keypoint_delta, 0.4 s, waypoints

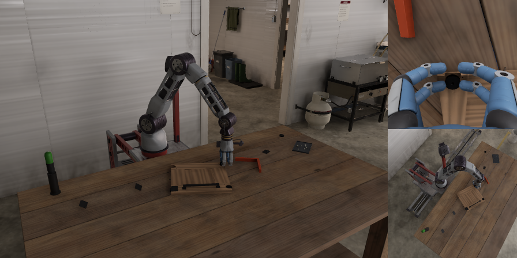R 169 861 1578, -1 100 -1, 6 0 -100, 18, tips 18 -17 129, 18 17 129, -18 20 130, -18 -20 130. Base. Camera 881, 0 38 92, 100 0 0

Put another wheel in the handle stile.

R501501500500501503501500494i500500500m500497499r500502499 B500500500
